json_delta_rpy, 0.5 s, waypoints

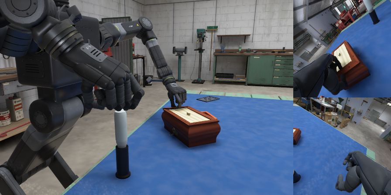R 389 -327 275, -4 25 -97, 98 18 0, 20, tips 17 23 107, 17 72 107, 6 44 74, -10 40 66, -22 39 59. L 364 332 89, 23 -16 -96, -63 73 -28, 8, tips 18 -31 106, 18 -62 108, 7 -45 63, -10 -43 56, -22 -42 52. Base. Camera 593 -684 401, -35 91 -24, 93 35 -1

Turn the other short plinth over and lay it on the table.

{"right": {"position": {"x": -0.3, "y": 0.1, "z": 0.1}, "thumb": {"thumb_x": 0.0, "thumb_y": 0.1, "thumb_z": 0.0}, "index": {"index_x": 0.0, "index_y": -0.8, "index_z": -0.1}, "middle": {"middle_x": 0.0, "middle_y": 0.1, "middle_z": -0.7}, "ring": {"ring_x": 0.0, "ring_y": 0.6, "ring_z": -0.3}, "little": {"little_x": 0.1, "little_y": -0.2, "little_z": -0.5}}, "left": {"position": {"x": 0.5, "y": -0.9, "z": -1.4}, "rotation": {"roll": 0.0, "pitch": 0.0, "yaw": -0.5}, "grip": 0.01, "thumb": {"thumb_x": 0.0, "thumb_y": -3.3, "thumb_z": -1.2}, "index": {"index_x": 0.3, "index_y": 6.7, "index_z": -1.6}, "middle": {"middle_x": 0.0, "middle_y": 0.7, "middle_z": 0.2}, "ring": {"ring_x": -0.1, "ring_y": -0.2, "ring_z": -0.1}, "little": {"little_x": 0.6, "little_y": 0.8, "little_z": 0.7}}, "base": {"forward": 0.0, "left": -0.1, "turn_left": 0.0}}
